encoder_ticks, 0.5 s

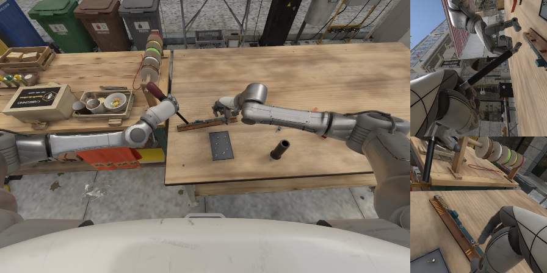R joints 47 45 -71 105 45 -43 39, 610 -71 58, -11 13 -99, 77 64 0, 16, tips 16 28 122, 18 73 124, 7 47 80, -11 43 71. L joints 39 57 -80 104 -70 -41 78, 629 146 160, 93 3 -37, -20 88 -43, 0, tips 23 -67 114, 22 -45 68, 6 -43 69, -11 -40 64. Torso joints 760. Base. Head 0 58. Camera 124 0 684, 53 0 -85, 0 -100 0
2587,2556,1239,3239,2557,1556,2494,16,16,28,122,18,73,124,7,47,80,-11,43,71,2495,2695,1142,3228,1253,1585,2935,0,23,-67,114,22,-45,68,6,-43,69,-11,-40,64,760,0,0,2048,2048,2708

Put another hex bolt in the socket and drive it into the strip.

2740,2588,1083,3246,2944,1656,1912,0,17,40,120,19,61,121,7,47,76,-11,43,68,2478,2740,1212,3192,1277,1922,3247,0,24,-70,112,22,-46,65,6,-51,65,-11,-47,56,759,0,0,2048,2048,2708
